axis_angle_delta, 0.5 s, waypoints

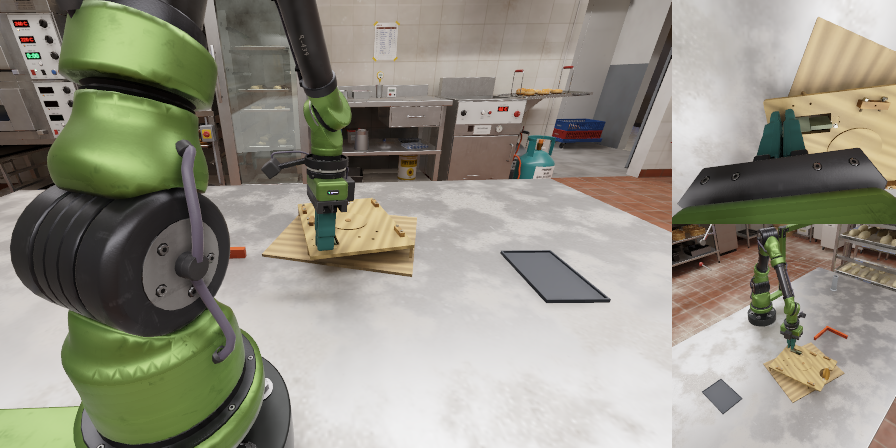R 317 -114 49, -1 5 -100, 97 22 0, 7. Camera -174 -122 314, 90 -2 -43, -3 -100 -1

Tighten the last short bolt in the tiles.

position: 0.0 0.0 0.0; rotation: -0.24 -0.20 -0.95 0.5; gripper: 2.1
